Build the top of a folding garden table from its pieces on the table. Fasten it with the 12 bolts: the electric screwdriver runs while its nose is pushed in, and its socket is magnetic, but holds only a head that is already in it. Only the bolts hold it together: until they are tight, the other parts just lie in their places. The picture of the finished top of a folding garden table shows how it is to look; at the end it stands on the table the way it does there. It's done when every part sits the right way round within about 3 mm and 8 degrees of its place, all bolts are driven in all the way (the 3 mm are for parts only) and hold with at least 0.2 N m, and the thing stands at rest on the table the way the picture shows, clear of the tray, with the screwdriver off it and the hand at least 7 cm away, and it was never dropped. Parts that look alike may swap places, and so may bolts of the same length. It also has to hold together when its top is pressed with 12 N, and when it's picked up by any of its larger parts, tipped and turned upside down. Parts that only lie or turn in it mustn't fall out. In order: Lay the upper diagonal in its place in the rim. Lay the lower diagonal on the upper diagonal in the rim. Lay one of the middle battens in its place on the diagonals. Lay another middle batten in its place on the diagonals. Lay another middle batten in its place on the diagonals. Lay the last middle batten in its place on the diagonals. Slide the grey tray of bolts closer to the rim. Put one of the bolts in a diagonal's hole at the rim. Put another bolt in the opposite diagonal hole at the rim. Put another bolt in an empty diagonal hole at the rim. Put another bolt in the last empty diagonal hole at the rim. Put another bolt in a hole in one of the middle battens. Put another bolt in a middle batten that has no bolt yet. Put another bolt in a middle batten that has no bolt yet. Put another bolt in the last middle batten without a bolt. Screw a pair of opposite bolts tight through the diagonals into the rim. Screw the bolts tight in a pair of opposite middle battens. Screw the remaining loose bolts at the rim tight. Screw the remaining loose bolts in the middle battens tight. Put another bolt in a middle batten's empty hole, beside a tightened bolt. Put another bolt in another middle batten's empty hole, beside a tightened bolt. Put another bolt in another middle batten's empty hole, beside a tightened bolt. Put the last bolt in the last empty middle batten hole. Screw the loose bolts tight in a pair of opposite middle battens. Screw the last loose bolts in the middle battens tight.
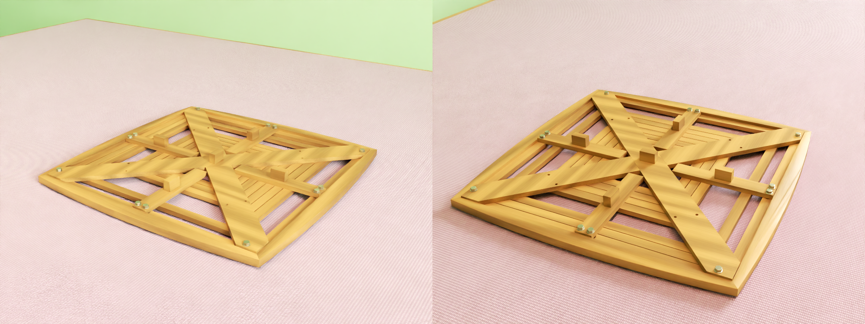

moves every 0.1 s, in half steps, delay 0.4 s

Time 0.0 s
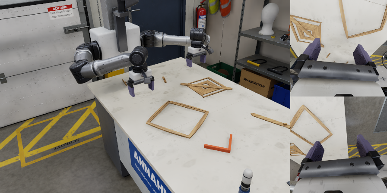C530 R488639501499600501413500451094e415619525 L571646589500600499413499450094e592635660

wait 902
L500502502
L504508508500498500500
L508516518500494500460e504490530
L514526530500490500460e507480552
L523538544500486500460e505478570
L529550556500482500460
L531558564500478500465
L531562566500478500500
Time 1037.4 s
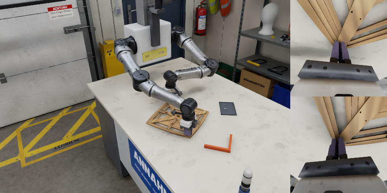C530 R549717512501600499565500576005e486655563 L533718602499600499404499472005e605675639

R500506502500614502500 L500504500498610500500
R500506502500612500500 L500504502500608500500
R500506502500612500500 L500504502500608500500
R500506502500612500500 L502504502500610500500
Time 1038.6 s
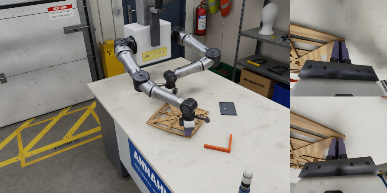C530 R547717512499600500491500400005e487657564 L531718602500600502557499582005e606653631

R500500502 L500504498500608500500e492470488
R500496500500486500500 L500504498500608500500
R500496498500444500500 L500504498498610500500
R500498500500404500500 L500504498498596500500
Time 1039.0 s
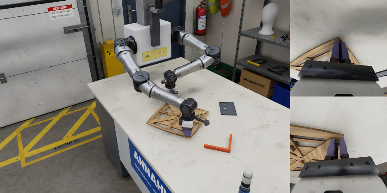C530 R547718512499600500475500403014e486657564 L531718603501600501599499515005e606648629

R500502500500390500500 L500504498500554500500
R498502500500388500500 L500504498500518500514
R500500500500388500500 L500502498498502500509
R500498498500388500500
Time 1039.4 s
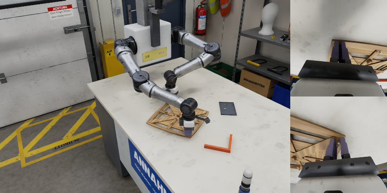C530 R548717512499600500504500400014e486657564 L532718604501600500579499439005e604642627

R500498498500386500500 L500500500500500500500
R500500500500386500500 L500498500500486500500
R500500500500388500500 L500498500500444500500
R500500500500388500500 L500500500500404500500
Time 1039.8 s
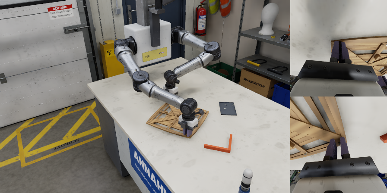C530 R548718511500600499578500437014e486657563 L532718604502600500569499428005e604641626

R500500500500388500500 L500500500500390500500e504520506
R500500500500388500500 L500500500500388500500
R500500500500388500500 L498500500500388500500
R500502500500386500500 L500500500500388500500
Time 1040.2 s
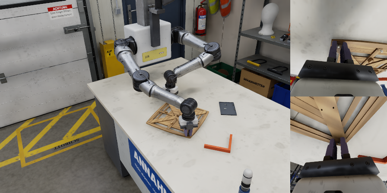C530 R549717511500600499598500518014e486656563 L532718604502600501587499451014e604642627

R500502500500386500500 L500502500500386500500
R500500500500388500500 L500502500500386500500e504522508
R500500500500388500500 L500500500500388500500
R500500500500388500500 L500500500500390500500
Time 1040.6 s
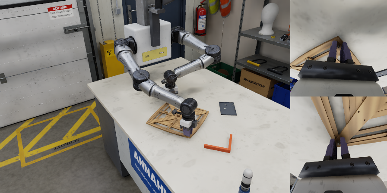C530 R549717512501600500550500586014e486655563 L531718603501600502594499534014e605647628

R500500500500388500500 L500500500500388500500
R498500500500388500500 L500500500500386500500
R498500500500388500500 L500500500500388500500
R500500500500388500500 L500502500500388500500
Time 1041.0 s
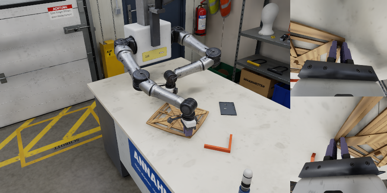C530 R549717513501600500467500594014e486655563 L531718602499600502536499593014e607652630

R500500498500388500500 L500502500500388500500e498528510
R500500500500388500500 L500500500500388500500
R500500500500388500500 L500500500500388500500
R500500500500402500500 L500502500500388500500
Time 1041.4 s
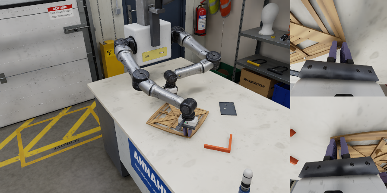C530 R548717513501600501407500537014e486654563 L532718601498600500453499588014e607660633

R500500500500444500500 L500500500500388500500
L500500500500388500500e492534512
L498502500500388500500
L498500500500388500500
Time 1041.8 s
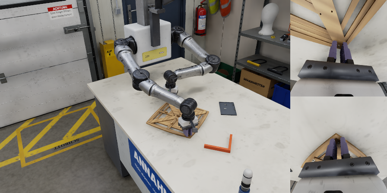C530 R547717513500600501411500455014e486654563 L533718602499600499402499522014e607667636

L500500502500388500500
L500500500500388500500e486538518
L500500500500388500500
L500500500500400500500
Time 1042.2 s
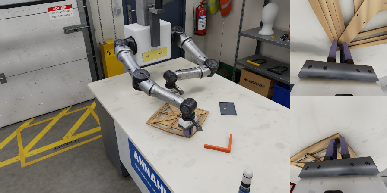C530 R547717512500600501419500442014e486654563 L533718602500600499427499432014e604678640

L500502500500444500500
hold
hold
L500500500
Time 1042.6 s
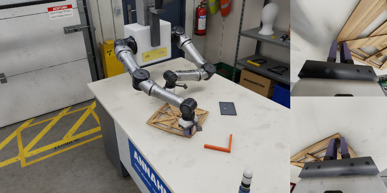C530 R547717512500600501419500442014e486654563 L533718603501600499492499400014e602685643

hold
hold
hold
hold
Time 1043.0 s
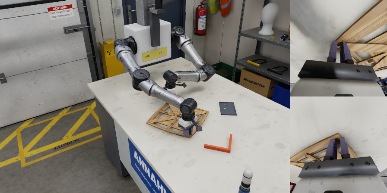C530 R547717512500600501419500442014e486654563 L533718603501600499507499400014e600688645

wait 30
R500500500500520500500 L500500500500522500500
R500500500500548500500 L500500500500552500500e514474488
R500500500500568500500 L500500500500574500500
R502500500500578500500 L500498498500588500500
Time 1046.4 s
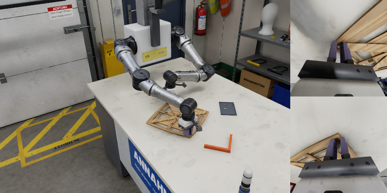C530 R547717513500600501418500442014e486654563 L533718603501600499507499400014e600688645

R500500500500584500500 L500498500500594500500
R500500500500584500500 L500500500500596500500
R500500500500578500500 L500500500500594500500e514462484
R500500500500570500492 L500500500500594500500
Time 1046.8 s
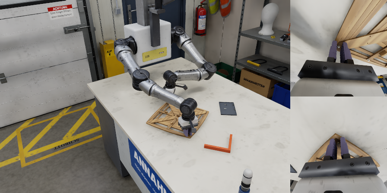C530 R548717513500600501403500477014e486654563 L533718603501600499465499406014e602683643

R500500498500548500500 L500500500500588500500
L500500500500578500492
L500498500500550500500
R500500502500500500500 L500500502502520500500
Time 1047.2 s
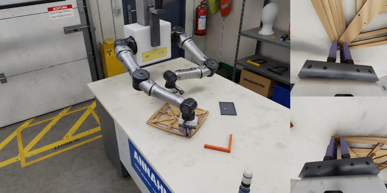C530 R548717513501600501407500538014e486654563 L533718602500600498411499454014e605676639

hold
L500500500500500500500
hold
hold
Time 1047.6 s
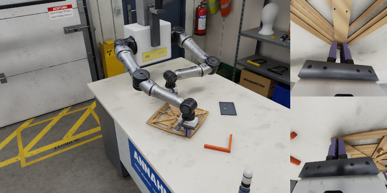C530 R548717513501600501414500551005e486654563 L533718602499600499400499500014e606670637

R502502500
R500504500
R500506500500532500500 L500502500
R500506500500576500500 L500504500500502500500
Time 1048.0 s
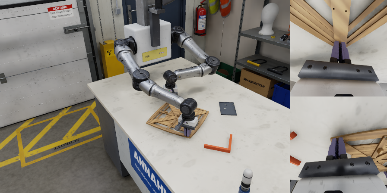C530 R548717513501600501414500551005e486654563 L533718602499600499400499500005e606670637

R500506502500600500500 L500506500500534500500
R500506502500604500500 L500504500500580500500e504470488
R500506502500606500500 L500504500500606500500
R500506502500606500500 L500504500500612500500
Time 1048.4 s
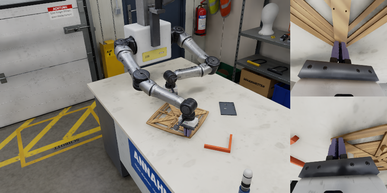C530 R549717513501600501424500565005e486654563 L533718602499600499400499500005e606670637

R500506502500606500500 L500504500500614500500
R502506502500606498500 L500504500500614500500
R502506500500608498500 L500504500500616500500e500464486
R500506500500606500500 L500504500500614500500
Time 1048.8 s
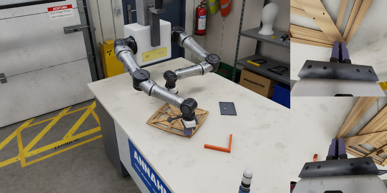C530 R549717512501600500494500600005e486654563 L532718602499600500418499557005e607665635

R500506500500606500500 L500504500500614500500
R500506500500606500500 L500504500500614500500
R500506500500608500500 L500504500500616500500
R500506500498606500500 L500504500500614500500e494468488
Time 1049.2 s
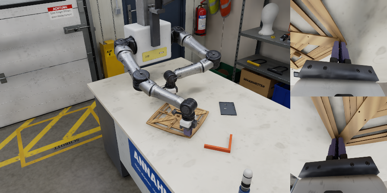C530 R549717512501600500567499574005e486655563 L531718602499600501491499600005e607658632

R500506500498606500500 L500504500500614500500
R500506500500608500500 L500504500500616500500
R500506500500606500500 L500504500500614500500
R500506500500606500500 L500504500500614500500
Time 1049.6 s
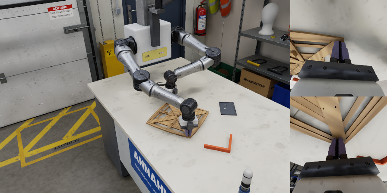C530 R549717511500600500600500503005e487655563 L531718602500600502569499572005e606652630

R500506500500606500500 L500504500498614500500
R500504500500606500500 L500504500498614500500e492474492
R500504500500608500500e498512502 L500504500500580500500
R500504500498606500500 L500504500500534500514
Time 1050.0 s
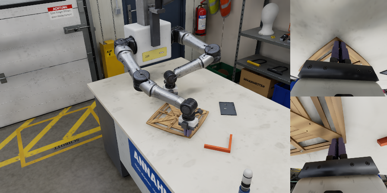C530 R548718511499600499572500430005e487656563 L531718603501600502600499494005e605645628

R500504500500574500500 L500502500500508500509
R500504500500532500509
L500500500
R500502500 L500498500500498500500
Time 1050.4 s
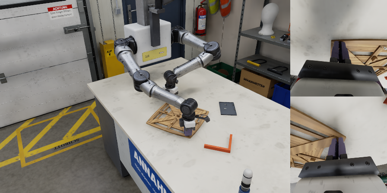C530 R547718512499600500499500400005e487656564 L532718604502600500574499433005e603641626

L500498500500466500500
R500498500500498498500 L500500500500420500500e504510504
R500498500500466500500 L500500500500394500500
R500498500500420500500 L500500500500388500500
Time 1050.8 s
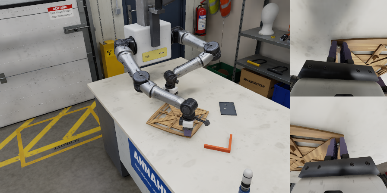C530 R547718512499600500476500403014e487657564 L532718603502600500574499432014e604641626

R500500500500394500500 L502500500500386500500
R500500500500388500500 L500500500500388500500
R500500500500386500500 L500500500500388500500
R500500500500386500500 L500502500500386500500e504522508
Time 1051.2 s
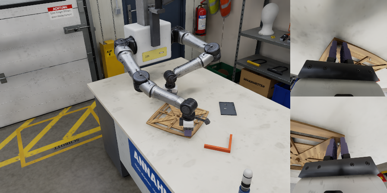C530 R547717512499600500494500400014e487657564 L531718603501600501599499486014e604643627

R500500500500388500500 L500502500500388500500
R500500500500388500500 L500500500500388500500
R500500500500388500500 L500500502500388500500
R500500500500388500500 L498500500500388498500
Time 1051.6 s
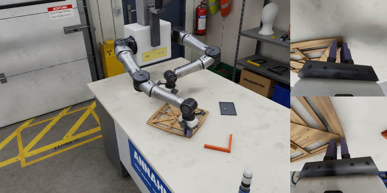C530 R548718511500600499572500430014e487656564 L531718602500600502575499566014e606649629

R502500500500388500500 L498502500500388500500
R500500500500388500500 L500500500500388500500e502528510
R500500500500386500500 L502500500500388500500
R500500500500388500500 L500500500500388500500
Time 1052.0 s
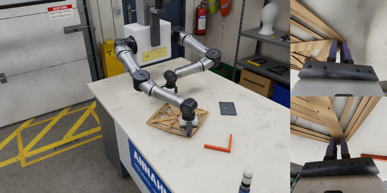C530 R549717511500600499600500509014e487656563 L531718602499600501498499600014e607655631

R500500500500388500500 L498500500500388500500
R498500500500388500500 L500502500500388500500
R498500500502388500500 L500502500500386500500e494532514
R500500500502388500500 L500500500500386500500
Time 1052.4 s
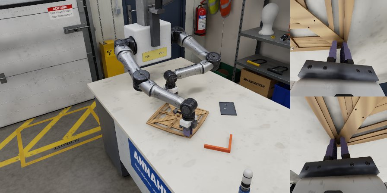C530 R549717512501600499558500581014e486655563 L532718601498600500423499564014e607662634

R502500500500388500500 L500500500500388500500
R500500500500386500500 L500502500500388500500
R500500500500386500500 L500500500500388500500e490536514
R500500500500388500500 L498500500500388500500
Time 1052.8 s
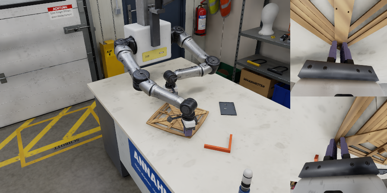C530 R549717513501600501467499594014e487654563 L533718602499600499404499473014e606671638

R500500500500388500500 L500500500500388500500
R500500500500388500500 L500500502500390500500
R500500500500386500500 L498500502500422500500
R500500500500390500500 L498502500500468500500
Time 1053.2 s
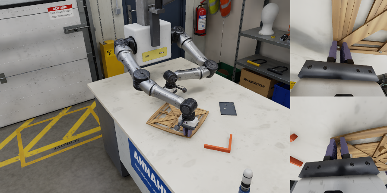C530 R548718513500600501411500546014e487654563 L533718603500600499448499414014e604678640

R500500498500422500500
R502500498500468500500 L502500498
hold
R500500502500500500500
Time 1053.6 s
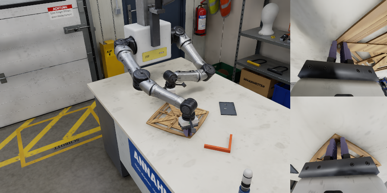C530 R548717513499600501407500463014e487654563 L532718604501600499512499401014e600687644

hold
hold
hold
hold
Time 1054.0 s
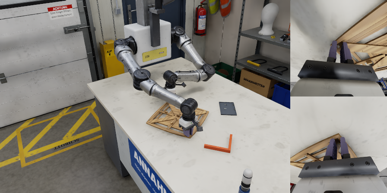C530 R548717512499600501419500441014e487654563 L533718603501600499513499401014e600687645

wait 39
L500500500500500498500
R500500500500502500492 L502500500500500498492
hold
hold
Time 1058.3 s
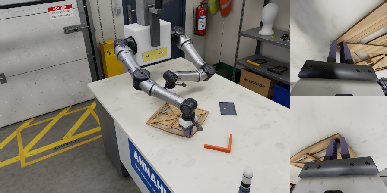C530 R547717512499600501419500441014e487654563 L533718603501600499513499401014e600687645

hold
hold
hold
hold
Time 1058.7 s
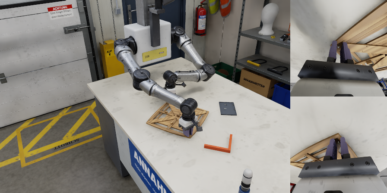C530 R547717512499600501419500442014e487654563 L533718603502600499512499401014e600687644

hold
hold
R500502500 L500502500
R500504500 L498504500
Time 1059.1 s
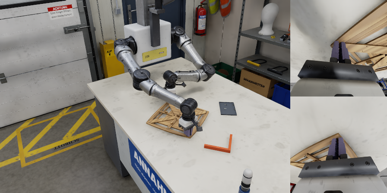C530 R547717512499600501419500442005e487654563 L533718603502600499512499401005e600687644

R498506502
L498504500
R500506502
L498504502
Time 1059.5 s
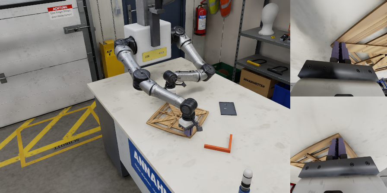C530 R548717512499600501419500442005e487654563 L533718603502600499513499401005e600687644

R502506502 L500504502e504496500
R502506500
L502504500
R500506498
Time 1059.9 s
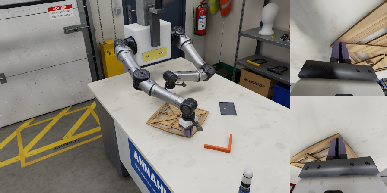C530 R548717512499600501419500442005e486654563 L533718603502600499513499401005e600687644

L502504498
R498504498
L500504498
R498504500 L498504498
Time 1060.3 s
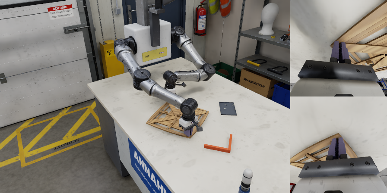C530 R548718512499600501419500442005e487654563 L533718603502600499512499401005e601686644

R498504502
L498504500
R500504502
R500504500500510500500 L500504500498510500500
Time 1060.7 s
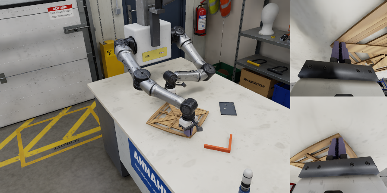C530 R548718512499600501419500442005e487654563 L533718603502600500512499401005e600686644

R500504500500552500500 L500504500500552500500
R500504500500594500500 L500504500500594500500
R500504500500610500500 L500504500500610502500e520456482
R500504500500614500500 L500504500500614500500
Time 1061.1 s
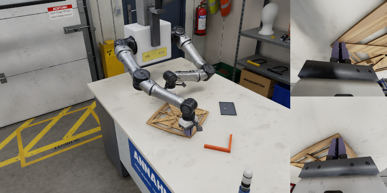C530 R548718512499600501418500443005e486654563 L533718603502600499512499401005e600686644

R500504500500616498500 L500504500500614500500
R500504500500614498500 L500504500500614500500
R500504500500614500500 L500504500500614500500
R500504500500614500500 L500504500500614500500e508458482
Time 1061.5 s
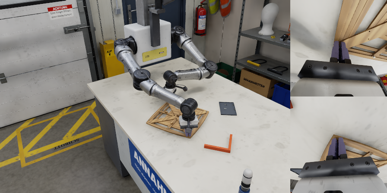C530 R548718513500600501400500507005e487654563 L533718603500600498447499415005e603680641

R500504500500614500500 L500504500500614500500
R500504500500614500500 L500504500500614498500
R500504500500614500500 L500504500500614498500
R500504500500614500500 L500504500500614500500
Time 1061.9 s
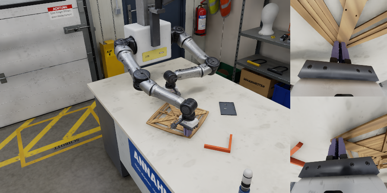C530 R549718513501600501440500580005e487654563 L533718602499600499401499485005e606672638

R500504500498614500500 L500504500500614500500e502464486
R500504500498614500500 L500504500500614500500
R500504500500614500500 L502504500500614500500
R500504500500614500500 L502504500500614500500
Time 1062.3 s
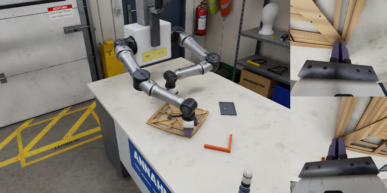C530 R549718512501600501532499595005e487655563 L532718601498600500432499573005e607662634

R500504500500614500500 L502504500500614500500
R500504500500614500500 L502504500500614500500e494466488
R500504500500614500500 L502504500498614500500
R500504500498614500500 L502504500498614500500
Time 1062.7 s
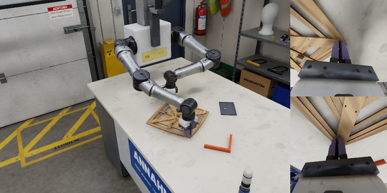C530 R549718511501600500588500547005e487655563 L531718602498600501500499600005e607656632

R500504500500614500500 L502504500500614498500
R500504500500612500500 L502504500500614498500
R500504500500612500500 L502504500500614500500
R500504500500614500500e500512504 L502504500500612500500
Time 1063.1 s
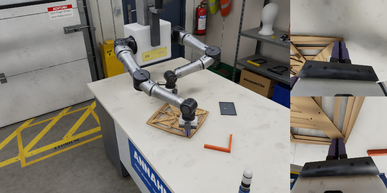C530 R548718511500600499593500464005e487655564 L531718603499600502576499565005e606649629

R500504500500614500500 L500504500498614500500
R500504500500602500500 L500504500498604500500e492476492
R500504500500562500500 L500504498500562500500
R500504500500520500509 L500502498500520500514
